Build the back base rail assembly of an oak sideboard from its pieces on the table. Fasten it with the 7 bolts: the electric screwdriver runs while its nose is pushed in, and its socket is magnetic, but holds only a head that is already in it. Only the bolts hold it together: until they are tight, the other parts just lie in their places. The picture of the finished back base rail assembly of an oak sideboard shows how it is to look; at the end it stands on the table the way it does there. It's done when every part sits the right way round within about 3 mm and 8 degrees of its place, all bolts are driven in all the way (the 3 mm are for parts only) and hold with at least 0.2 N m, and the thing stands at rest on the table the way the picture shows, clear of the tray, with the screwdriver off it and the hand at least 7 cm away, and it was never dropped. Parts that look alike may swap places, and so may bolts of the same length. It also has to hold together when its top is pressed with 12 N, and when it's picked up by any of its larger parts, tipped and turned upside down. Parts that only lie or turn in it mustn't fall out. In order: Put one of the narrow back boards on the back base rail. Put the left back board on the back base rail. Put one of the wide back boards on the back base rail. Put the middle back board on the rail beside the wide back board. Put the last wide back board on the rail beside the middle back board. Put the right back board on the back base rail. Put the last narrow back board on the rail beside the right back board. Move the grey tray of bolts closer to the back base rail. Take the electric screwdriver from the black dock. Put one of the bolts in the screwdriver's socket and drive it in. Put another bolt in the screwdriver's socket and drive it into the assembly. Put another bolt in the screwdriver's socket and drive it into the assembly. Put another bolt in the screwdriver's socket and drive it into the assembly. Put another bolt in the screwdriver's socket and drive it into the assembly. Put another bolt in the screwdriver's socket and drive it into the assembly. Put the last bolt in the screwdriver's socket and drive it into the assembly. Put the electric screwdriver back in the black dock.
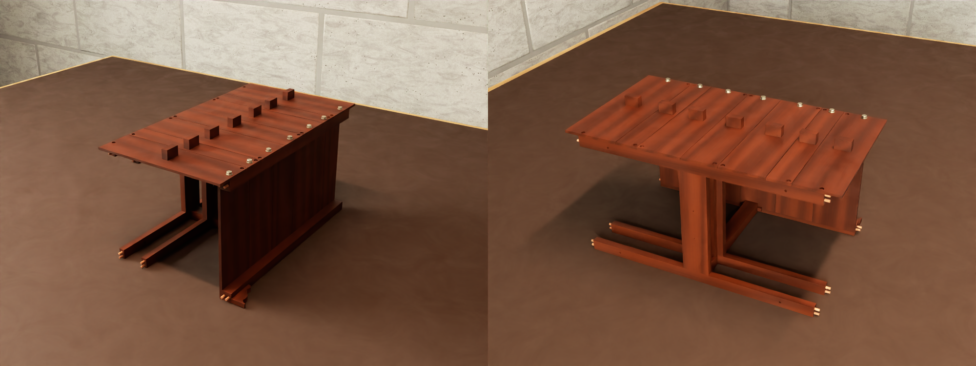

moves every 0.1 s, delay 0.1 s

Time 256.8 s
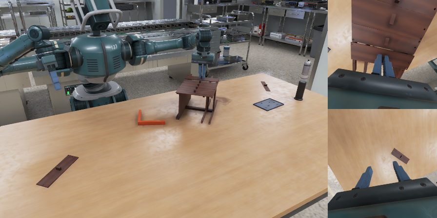C527 R391596485523595479544470415059e314581501 L546614570500600500405500530007e533581640

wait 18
L500501500
L500502500
L500502500
L500503500
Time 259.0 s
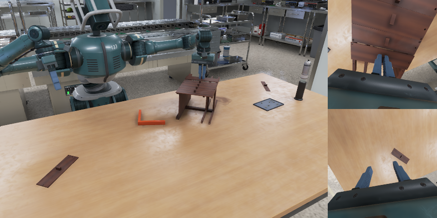C527 R391596485523595479544470415059e314581501 L546615570500600500405500530007e533582640

L500503500
L500503500
L500502500
L500502500
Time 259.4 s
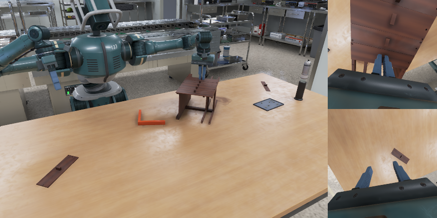C527 R391596485523595479544470415059e314581501 L546616570500600500405500530007e533582641

hold
L500502500
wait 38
L500501500
L500500500500500500519
hold
